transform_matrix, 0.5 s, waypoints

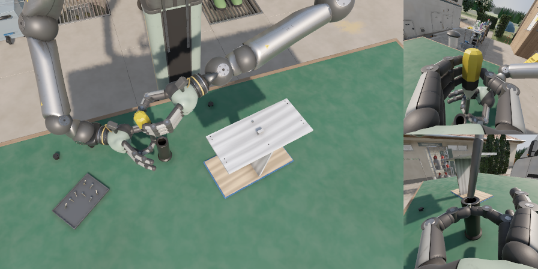R 434 -217 852, 46 89 2, 89 -46 0, 0, tips 0 -9 128, 23 77 145, 0 5 130, -23 77 145. L 460 -230 1022, 28 -95 -16, -94 -30 16, 27, tips 0 23 144, 23 -21 147, 0 -21 146, -23 -21 146. Base. Camera 863 -233 1634, -46 18 -87, 33 94 2
right matrix: -0.005 0.888 0.459 0.434 -0.016 -0.459 0.888 -0.217 1.000 -0.003 0.016 0.852; gripper: 0.000; thumb: 0.000 -0.009 0.128; index: 0.023 0.077 0.145; middle: 0.000 0.005 0.130; ring: -0.023 0.077 0.145
left matrix: 0.195 -0.941 0.277 0.460 -0.106 -0.301 -0.948 -0.230 0.975 0.155 -0.159 1.022; gripper: 0.027; thumb: 0.000 0.023 0.144; index: 0.023 -0.021 0.147; middle: 0.000 -0.021 0.146; ring: -0.023 -0.021 0.146
base: 0.000 0.000 0.000

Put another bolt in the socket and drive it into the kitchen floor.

right matrix: -0.006 0.888 0.459 0.434 -0.016 -0.459 0.888 -0.215 1.000 -0.003 0.017 0.852; thumb: 0.000 -0.006 0.126; middle: 0.000 0.001 0.128
left matrix: 0.196 -0.941 0.277 0.460 -0.106 -0.301 -0.948 -0.229 0.975 0.156 -0.158 1.008; gripper: 0.012; thumb: 0.000 0.000 0.135; index: 0.023 -0.006 0.143; middle: 0.000 -0.008 0.142; ring: -0.023 -0.007 0.142
